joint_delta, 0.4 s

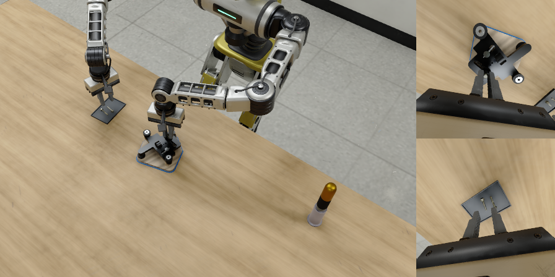R joints 93 47 -107 90 -88 74 -34, 486 -255 57, 0 0 -100, 97 -23 0, 26. L joints 85 16 -93 81 -95 87 -93, 480 37 81, 1 3 -100, 36 -93 -3, 11. Torso joints 344. Base. Camera 1108 647 1228, -49 -34 -80, -60 80 2

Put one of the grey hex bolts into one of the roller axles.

R500500500499500500500500 L506513490521499476001489 B500500500
